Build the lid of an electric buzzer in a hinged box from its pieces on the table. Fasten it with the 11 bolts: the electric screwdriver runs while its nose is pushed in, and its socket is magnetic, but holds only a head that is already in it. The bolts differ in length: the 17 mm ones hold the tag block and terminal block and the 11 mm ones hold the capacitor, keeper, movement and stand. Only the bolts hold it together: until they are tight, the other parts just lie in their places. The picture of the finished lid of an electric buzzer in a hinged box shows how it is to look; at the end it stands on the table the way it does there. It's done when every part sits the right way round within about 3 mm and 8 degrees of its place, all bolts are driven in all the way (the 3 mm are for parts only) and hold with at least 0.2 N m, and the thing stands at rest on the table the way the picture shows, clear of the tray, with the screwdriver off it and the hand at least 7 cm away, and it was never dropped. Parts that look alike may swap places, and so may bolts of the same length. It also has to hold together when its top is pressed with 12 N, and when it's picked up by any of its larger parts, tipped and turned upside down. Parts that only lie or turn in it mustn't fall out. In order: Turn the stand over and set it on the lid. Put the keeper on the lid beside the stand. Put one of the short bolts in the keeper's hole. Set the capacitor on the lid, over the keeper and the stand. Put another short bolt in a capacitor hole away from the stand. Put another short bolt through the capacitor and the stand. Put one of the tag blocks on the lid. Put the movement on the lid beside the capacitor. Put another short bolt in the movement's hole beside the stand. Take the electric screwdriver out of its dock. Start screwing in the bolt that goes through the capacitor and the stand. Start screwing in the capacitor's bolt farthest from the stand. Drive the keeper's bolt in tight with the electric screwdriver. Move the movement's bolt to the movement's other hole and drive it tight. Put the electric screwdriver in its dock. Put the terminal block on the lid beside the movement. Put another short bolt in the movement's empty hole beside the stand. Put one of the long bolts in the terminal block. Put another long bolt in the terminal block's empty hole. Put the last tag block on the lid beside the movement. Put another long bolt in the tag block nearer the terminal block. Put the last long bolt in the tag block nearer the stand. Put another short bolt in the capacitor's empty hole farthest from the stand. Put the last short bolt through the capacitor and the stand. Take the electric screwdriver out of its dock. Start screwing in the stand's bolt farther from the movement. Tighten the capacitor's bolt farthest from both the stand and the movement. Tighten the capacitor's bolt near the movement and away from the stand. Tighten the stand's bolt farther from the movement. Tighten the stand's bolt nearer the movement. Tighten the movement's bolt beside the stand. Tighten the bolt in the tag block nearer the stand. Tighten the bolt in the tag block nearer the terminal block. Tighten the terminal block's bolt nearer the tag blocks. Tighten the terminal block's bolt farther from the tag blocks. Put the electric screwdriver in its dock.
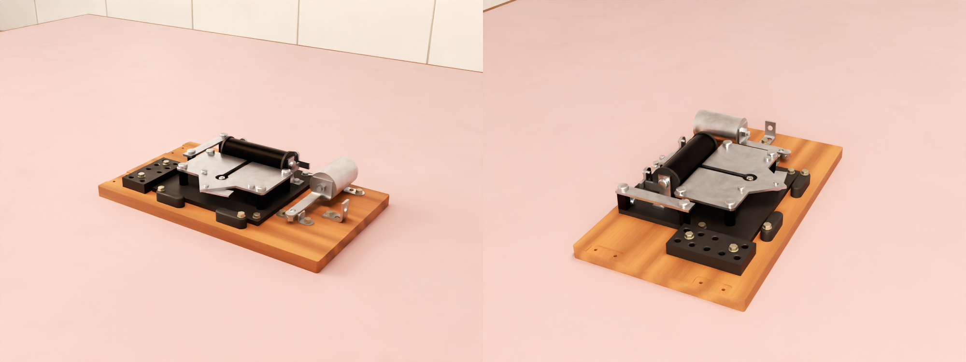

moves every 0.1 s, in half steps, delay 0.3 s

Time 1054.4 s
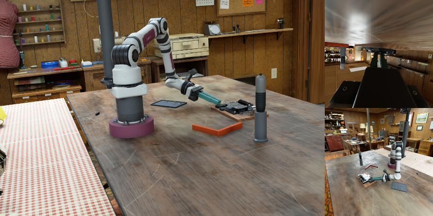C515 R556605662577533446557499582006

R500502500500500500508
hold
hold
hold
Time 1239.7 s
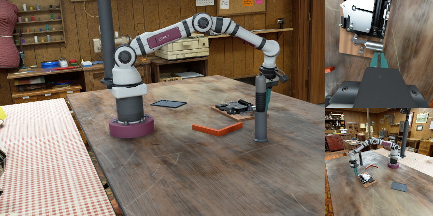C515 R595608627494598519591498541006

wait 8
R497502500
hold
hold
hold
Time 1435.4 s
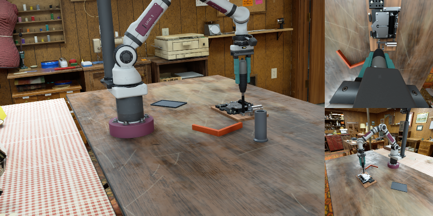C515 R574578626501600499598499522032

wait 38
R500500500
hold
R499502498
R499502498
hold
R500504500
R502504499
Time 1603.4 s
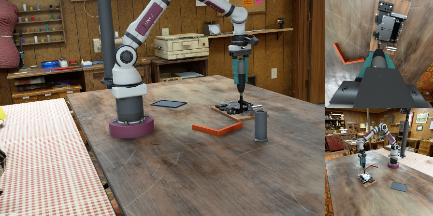C515 R573578627501600499591499542032

hold
hold
hold
hold
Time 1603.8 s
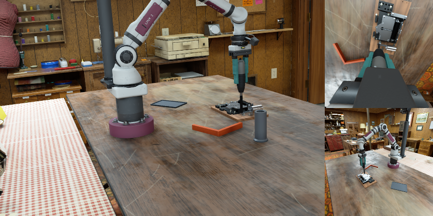C515 R573578627501600499591499542032

hold
hold
hold
hold
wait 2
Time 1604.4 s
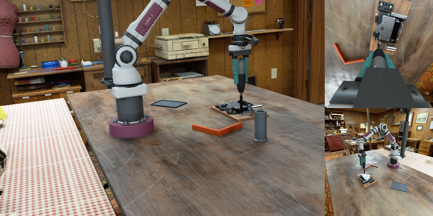C515 R573578627501600499591499542032

hold
hold
hold
hold
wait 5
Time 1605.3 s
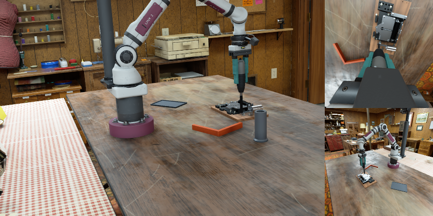C515 R573578627501600499591499542032

hold
hold
hold
hold
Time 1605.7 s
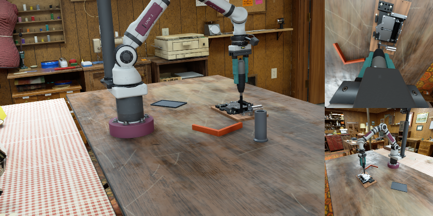C515 R573578627501600499591499542032

hold
R500500500
R500498500
R501496502
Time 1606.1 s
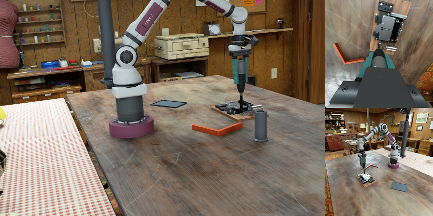C515 R573578627501600499591499542032

R504492502
R504492502
R508494504
R512498506
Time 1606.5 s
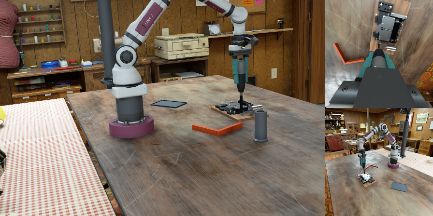C515 R573578627501600499591499542032

R511500505
R507500502
hold
R500500500
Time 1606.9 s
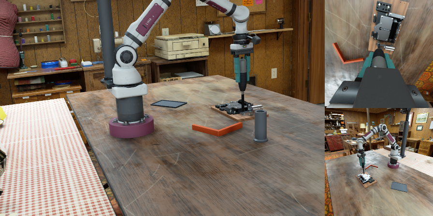C515 R575577628501600499591499542032

hold
hold
hold
hold
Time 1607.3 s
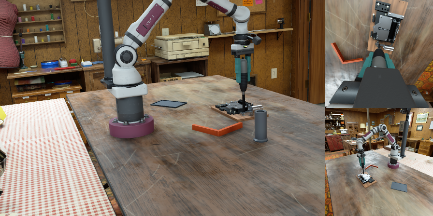C515 R576578629501600499591499542032

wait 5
R500500500
R500502500
R500502500
R500502500
hold
hold
hold
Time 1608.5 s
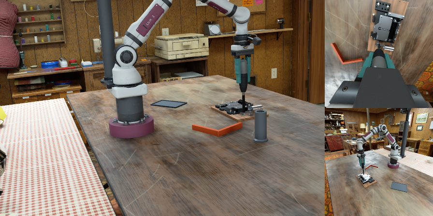C515 R576578629501600499591499542032

hold
hold
hold
hold
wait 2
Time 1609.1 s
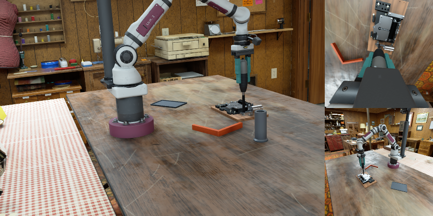C515 R576578629501600499591499542032

hold
hold
hold
hold
hold
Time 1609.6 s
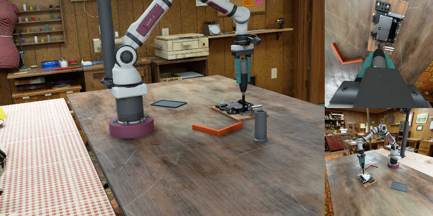C515 R576578629501600499591499542032

hold
hold
hold
hold
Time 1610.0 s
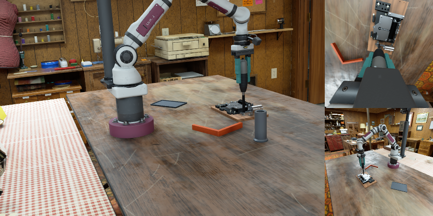C515 R576578629501600499591499542032

hold
hold
hold
hold
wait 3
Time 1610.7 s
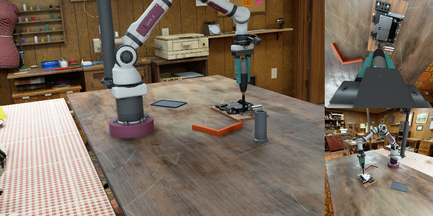C515 R576578629501600499591499542032

hold
hold
hold
hold
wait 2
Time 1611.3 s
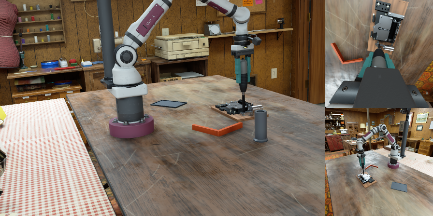C515 R576578629501600499591499542032

hold
hold
hold
hold
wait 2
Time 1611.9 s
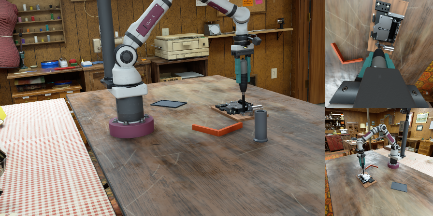C515 R576578629501600499591499542032

hold
hold
hold
hold
